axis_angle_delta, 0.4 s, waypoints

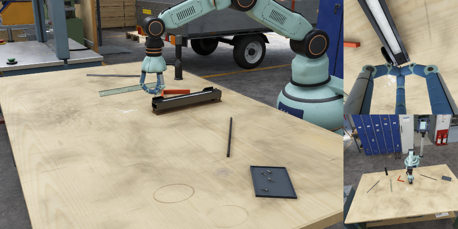R 613 -127 78, 1 0 -100, 77 64 1, 0, tips 0 -8 132, 7 3 132, -6 3 131. Base. Camera 1169 1115 489, -42 -84 -34, -89 46 -1

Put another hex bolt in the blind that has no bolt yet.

position: -0.4 0.1 -0.4; gripper: 0.1; thumb: 0.0 0.2 -0.2; index: -0.4 -0.3 -0.3; middle: 0.0 0.0 0.1
